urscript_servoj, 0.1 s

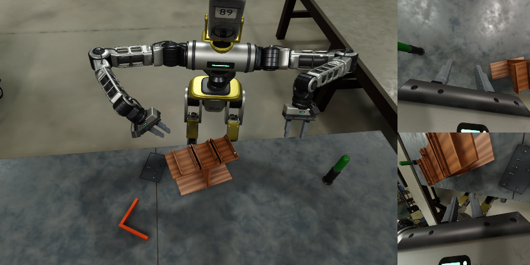R joints 107 76 -108 112 -49 68 14, 377 -222 1000, -4 66 -75, 19 -73 -65, 26. L joints 134 74 -115 127 -91 81 52, 408 291 1063, 42 0 -91, 0 -100 0, 50. Torso joints 397. Base. Camera 1067 -77 1880, -62 0 -78, -4 100 3
servoj([1.8675, 1.3258, -1.8876, 1.9462, -0.8558, 1.1806, 0.2516]) # right
rq_move(195) # right
servoj([2.3305, 1.2919, -2.0129, 2.2195, -1.5799, 1.4133, 0.9076]) # left
rq_move(139) # left
set_torso([0.397])
set_base([0.000, 0.000, 0.0000])

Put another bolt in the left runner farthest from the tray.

servoj([1.7349, 1.4115, -1.8940, 1.9373, -0.8415, 1.1090, -0.2153]) # right
servoj([2.3304, 1.2907, -2.0132, 2.2197, -1.5809, 1.4137, 0.9089]) # left
set_base([0.000, 0.000, 0.0001])
